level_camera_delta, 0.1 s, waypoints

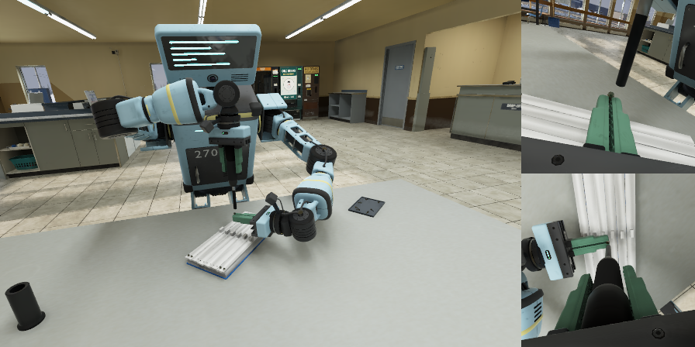R -94 223 712, -1 100 -2, -93 0 36, 34. L -88 381 702, -90 9 42, 42 1 91, 2. Base. Camera 474, -1 32 95, 100 4 0

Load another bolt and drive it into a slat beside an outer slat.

R496508495500500500466 L500500500500500500498 B499500500
